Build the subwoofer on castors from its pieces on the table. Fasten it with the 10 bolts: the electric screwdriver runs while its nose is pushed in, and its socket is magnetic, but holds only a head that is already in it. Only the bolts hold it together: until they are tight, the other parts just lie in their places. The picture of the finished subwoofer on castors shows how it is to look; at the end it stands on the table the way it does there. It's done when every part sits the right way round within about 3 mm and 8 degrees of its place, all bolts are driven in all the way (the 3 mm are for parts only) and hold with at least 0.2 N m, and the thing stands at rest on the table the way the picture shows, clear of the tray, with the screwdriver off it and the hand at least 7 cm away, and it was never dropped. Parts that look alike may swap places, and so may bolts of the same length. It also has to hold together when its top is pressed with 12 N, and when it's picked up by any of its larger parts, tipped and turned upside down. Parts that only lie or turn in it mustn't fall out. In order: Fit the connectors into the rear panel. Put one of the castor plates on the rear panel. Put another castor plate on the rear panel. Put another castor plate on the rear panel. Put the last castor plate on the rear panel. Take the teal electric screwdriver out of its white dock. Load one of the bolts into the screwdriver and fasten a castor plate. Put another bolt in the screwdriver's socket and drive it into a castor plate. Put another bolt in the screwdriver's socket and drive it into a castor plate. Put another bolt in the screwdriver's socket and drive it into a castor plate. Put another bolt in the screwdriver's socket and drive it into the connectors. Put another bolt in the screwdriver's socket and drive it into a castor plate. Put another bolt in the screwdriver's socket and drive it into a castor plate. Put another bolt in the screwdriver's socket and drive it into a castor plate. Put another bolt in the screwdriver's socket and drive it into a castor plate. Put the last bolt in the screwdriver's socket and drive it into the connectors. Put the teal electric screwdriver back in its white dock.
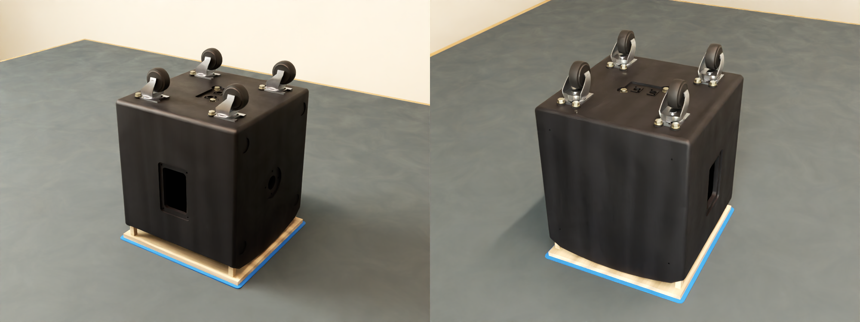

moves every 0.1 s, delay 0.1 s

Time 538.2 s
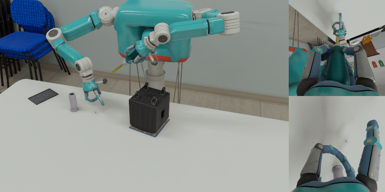C533 R431719570512599491423504436000t500493610i592500613m500506609r408500613e378652628 L487643560432568525494528404026t500520622i520500622m500480622r479500622e595600555

R505515479509507512500r496500496 L524482497i459506464r541506466
R503509488505504507500m500503501 L514488499i459506464r541506466
R501503495502502503500i503500497r497500497 L506494501i459506464r541506466
Ri503500497 Li459506464r541506466
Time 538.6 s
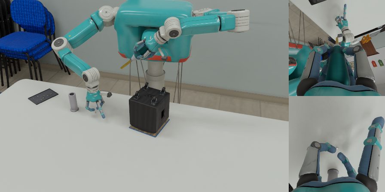C533 R433724564500600500418500443010t500488611i594500611m500512611r408500612e386656617 L494639559432568525493529404026t500520622i520500622m500480622r479500622e602599557

Rr495500495 L500497501i459506464r541506466
Ri502500498 Li459506464r541506466
Rr497500497 Li459506464r541506466
Rr497500497 Li459506464r541506466
Ri502500498 Li459506464r541506466
Li459506463r541506466
Li459506463r541506466
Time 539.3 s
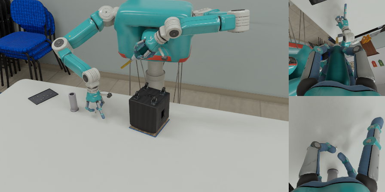C533 R433724564500600500418500443010t500488611i592500612m500512611r408500612e386656617 L494639559432568525493529404026t500520622i520500622m500480622r479500622e602599557

Ri502500498 Li459506464r541506466
Li459506464r541506466
Ri502500498 Li459506463r541506466
Ri505500496 Li459506463r541506466
Li459506463r541506466
Li459506463r541506466
Li459506463r541506466
Li459506463r541506466
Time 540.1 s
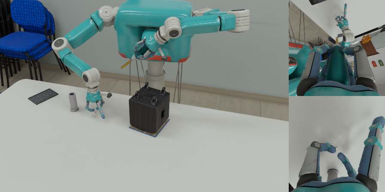C533 R433724564500600500418500443010t500488611i596500609m500512611r408500612e386656617 L494639559432568525493529404026t500520622i520500622m500480622r479500622e602599557

Li459506463r541506466
Li459506463r541506466
Li459506463r541506466
Li459506463r541506466
Li459506463r541506466
Li459506463r541506466
Li459506463r541506466
Li459506463r541506466
Li459506463r541506466
Li459506463r541506466
Li459506463r541506466
Li459506463r541506466
Li459506463r541506466
Li459506463r541506466
Li459506463r541506466
Li459506463r541506466
Li459506463r541506466
Li459506463r541506466
Li459506463r541506466
Li459506463r541506466
Li459506463r541506466
Li459506463r541506466
Li459506463r541506466
Li459506463r541506466
Li459506463r541506466
Li459506463r541506466
Li459506463r541506466
Li459506463r541506466
Li459506463r541506466
Li459506463r541506466
Li459506463r541506466
Li459506463r541506466
Li459506463r541506466
Li459506464m500538470r541506466
Li459506464r541506466
Li459506463r541506466
Li459506463r541506466
Li459506464r541506466
Li459506464r541506466
Li459506464r541506466
Li459506463r541506466
Li459506463r541506466
Li459506464r541506466
Li459506464r541506466
Li459506463r541506466
Li459506463r541506466
Li459506463r541506466
R499499501 Li459506463r541506466
R495501502 Li459506463r541506466
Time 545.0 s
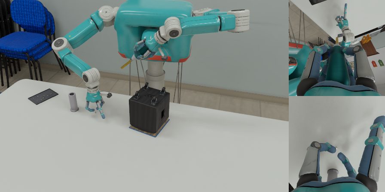C533 R432724564500600500418500443010t500488611i596500609m500512611r408500612e386656617 L494639559432568525493529404026t500520622i520500622m500480622r479500622e602599557

R491503503 Li459506463r541506466
R490505504 Li459506463r541506466
R491506503 Li459506463r541506466
R495505500 Li459506463r541506466
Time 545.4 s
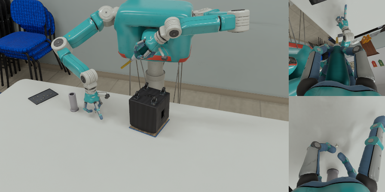C533 R429727565500600500418500443010t500488611i596500609m500512611r408500612e384656620 L494639559432568525493529404026t500520622i520500622m500480622r479500622e602599557

R499504498 Li459506463r541506466
R502501497 Li459506463r541506466
R503498497 Li459506463r541506466
R503496497 Li459506463r541506466
